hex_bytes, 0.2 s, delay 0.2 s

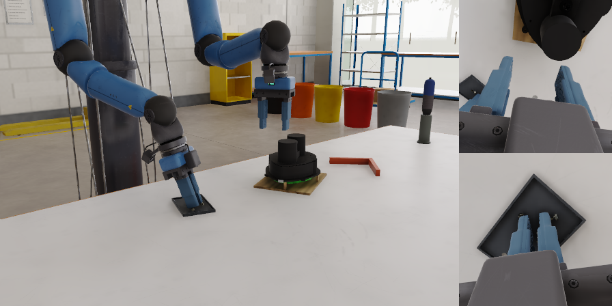R -90 370 973, 32 94 -11, -34 1 -94, 11. L 114 218 1122, 0 100 -1, 90 0 -43, 52. Base. Camera 389, 0 25 97, 100 1 0

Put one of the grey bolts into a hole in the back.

800800800800800800FFF800800800800800800736800800800
